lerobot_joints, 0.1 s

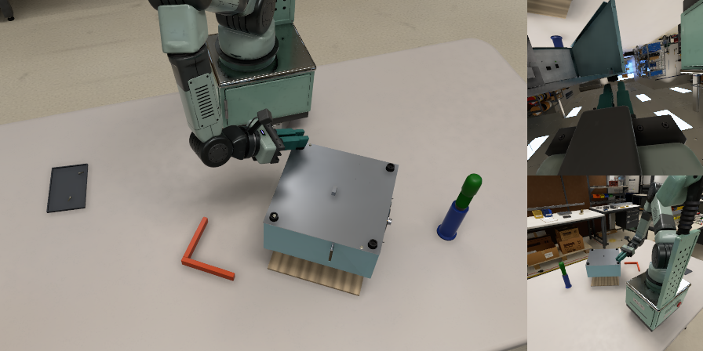R joints 39 46 15 125 47 69 16, 312 13 226, -14 93 -33, -99 -15 0, 12. Camera 1046 -285 1085, -60 17 -78, 27 96 0
{"j1.pos": 38.6, "j2.pos": 46.3, "j3.pos": 14.9, "j4.pos": 124.6, "j5.pos": 46.9, "j6.pos": 68.8, "j7.pos": 15.7, "grip.pos": 12}

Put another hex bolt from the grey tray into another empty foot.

{"j1.pos": 39.0, "j2.pos": 44.2, "j3.pos": 14.3, "j4.pos": 123.6, "j5.pos": 45.7, "j6.pos": 70.5, "j7.pos": 17.5, "grip.pos": 12}
